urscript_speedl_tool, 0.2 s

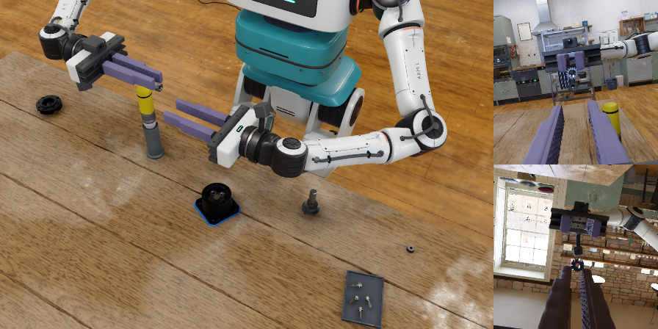R -185 623 791, 87 0 -49, 49 0 87, 13. L -143 684 764, -87 0 49, 49 0 87, 32. Base. Camera 945, 0 74 67, 100 0 0

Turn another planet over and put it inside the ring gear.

speedl(in_tool([0.000, 0.000, 0.000, 0.00, 0.00, 0.00]), a=5) # right
rq_move(238) # right
speedl(in_tool([0.040, 0.007, 0.011, 0.00, -0.02, -0.06]), a=5) # left
rq_move(191) # left
set_base([0.000, 0.000, 0.00])
